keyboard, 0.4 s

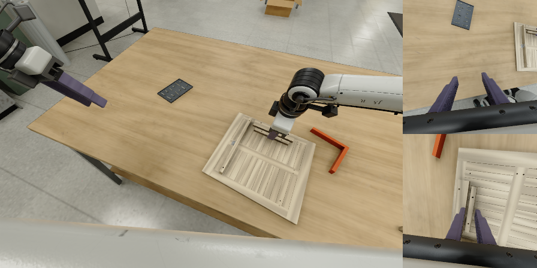R 261 492 350, 12 97 20, -50 23 -84, 25. L -307 334 347, 38 91 18, 88 -30 -36, 60. Base. Head 4 55. Camera 535, 0 82 57, 100 0 0

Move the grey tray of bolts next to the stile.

R> d2 r53 s1
